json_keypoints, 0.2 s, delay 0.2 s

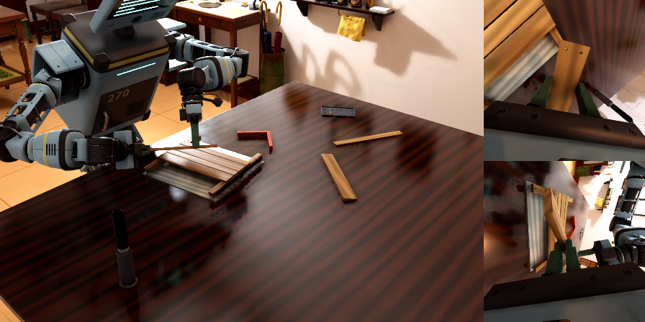R 477 -218 179, -22 88 -43, -38 33 86, 7. L 563 -83 177, 37 -32 -87, 67 -55 49, 43. Base. Camera 1610 -1023 920, -58 64 -50, 74 67 0
{"right": {"points": [503.6, -322.6, 230.5, 482.6, -222.0, 167.1, 472.2, -213.0, 190.6]}, "left": {"points": [518.0, -44.4, 281.5, 584.1, -100.4, 192.7, 541.8, -65.4, 161.6]}, "base": [0.0, 0.0, 0.000]}

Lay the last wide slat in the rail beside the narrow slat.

{"right": {"points": [503.6, -322.7, 230.5, 487.0, -225.7, 157.3, 467.7, -209.3, 200.8]}, "left": {"points": [517.6, -44.4, 281.6, 582.3, -99.3, 191.8, 543.1, -66.9, 162.8]}}
